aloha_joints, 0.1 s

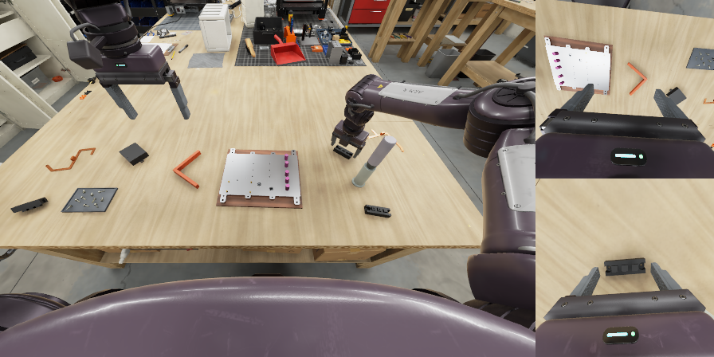R joints 101 29 -127 62 -62 8 -12, 653 -319 34, 19 -17 -97, -68 -74 0, 93. L joints 152 33 -136 96 -84 48 134, 476 243 330, 0 0 -100, 0 100 0, 110. Torso joints 632. Base. Head 0 55. Camera 128 0 572, 57 0 -82, 0 -100 0
[2.661, 0.569, -2.370, 1.670, -1.460, 0.836, 2.347, 1.00, 1.755, 0.503, -2.222, 1.074, -1.077, 0.147, -0.201, 0.85, 0.632, 0.000, 0.000, 0.000, -0.001, 0.959]

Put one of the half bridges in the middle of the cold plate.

[2.661, 0.570, -2.371, 1.670, -1.460, 0.836, 2.347, 1.00, 1.724, 0.487, -2.229, 1.038, -1.059, 0.144, -0.209, 0.85, 0.632, 0.000, 0.000, 0.000, -0.003, 0.959]
